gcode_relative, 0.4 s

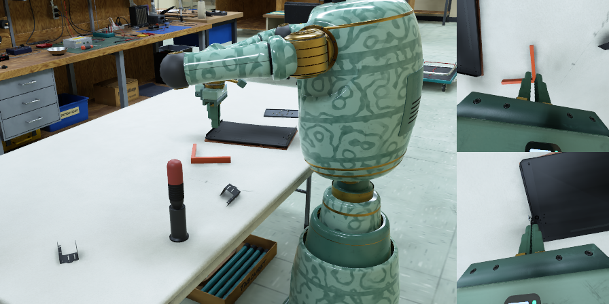R 592 -121 77, 1 0 -100, -98 -22 -1, 1. L 431 99 139, 0 0 -100, -24 97 0, 9. Base. Camera -371 1330 648, 48 -79 -38, -86 -52 -2

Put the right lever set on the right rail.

T1 G91 G1 X0.0 Y0.0 Z0.0 A0.0 B0.0 C0.0 S0.0
T2 G91 G1 X0.3 Y0.1 Z0.1 A0.0 B0.0 C0.0 S9.5
M100 (base) 18.4 26.8 0.0
